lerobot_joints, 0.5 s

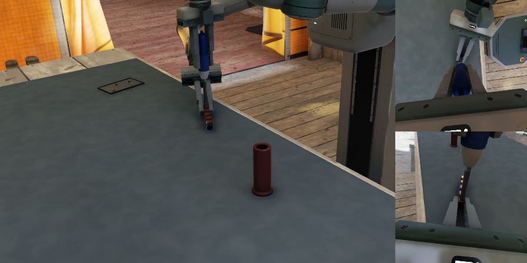R joints 62 49 -84 118 -120 28 9, 588 -45 20, 36 77 -53, 90 -43 -1, 16. L joints 97 10 -84 89 -83 96 -11, 588 -45 172, 0 -1 -100, -100 2 0, 33. Torso joints 581. Base. Camera 1254 1118 573, -43 -80 -42, -86 50 -6
{"right_j1.pos": 62.4, "right_j2.pos": 49.2, "right_j3.pos": -83.5, "right_j4.pos": 118.0, "right_j5.pos": -120.0, "right_j6.pos": 27.9, "right_j7.pos": 8.7, "right_grip.pos": 13, "left_j1.pos": 96.7, "left_j2.pos": 10.0, "left_j3.pos": -84.5, "left_j4.pos": 89.3, "left_j5.pos": -83.4, "left_j6.pos": 96.1, "left_j7.pos": -11.1, "left_grip.pos": 26, "t1.pos": 581.4, "forward.pos": 0.0, "left.pos": 0.0, "turn_left.pos": 0.0}

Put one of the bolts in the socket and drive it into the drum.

{"right_j1.pos": 62.5, "right_j2.pos": 49.2, "right_j3.pos": -83.5, "right_j4.pos": 118.1, "right_j5.pos": -120.0, "right_j6.pos": 27.9, "right_j7.pos": 8.7, "right_grip.pos": 9, "left_j1.pos": 97.4, "left_j2.pos": 9.9, "left_j3.pos": -84.3, "left_j4.pos": 89.2, "left_j5.pos": -83.0, "left_j6.pos": 96.8, "left_j7.pos": -10.9, "left_grip.pos": 18, "t1.pos": 581.3, "forward.pos": 0.0, "left.pos": -0.1, "turn_left.pos": 0.0}
